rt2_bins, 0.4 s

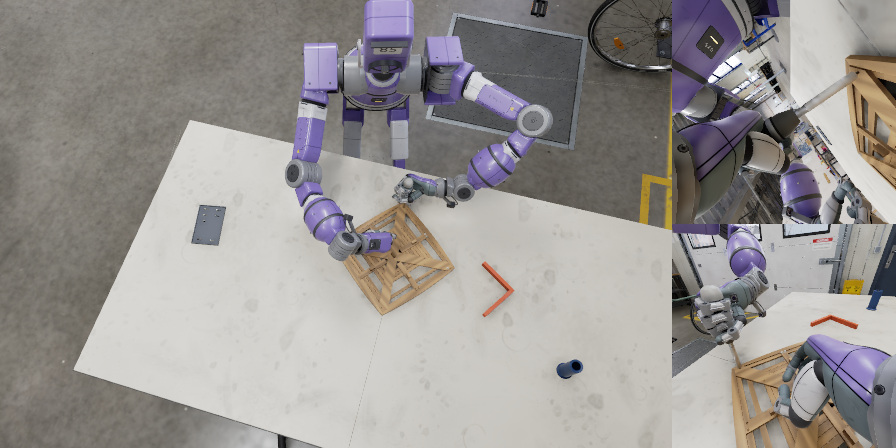R 501 0 82, -56 10 -82, 17 98 0, 0, tips 18 36 106, 18 58 108, 7 43 74, -10 40 66. L 416 39 154, 57 -82 -5, 82 57 5, 0, tips 35 -64 103, 20 -37 68, 5 -36 68, -9 -33 62. Base. Camera 1170 -88 1689, -40 -4 -92, -1 100 -3

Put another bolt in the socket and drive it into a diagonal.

0 128 128 128 128 128 128 255 128 128 128 128 128 128 128 128 128 128 128 128 128 128 128 128 128 128 255 128 128 128 128 128 128 128 128 128 128 128 128 128 128 128
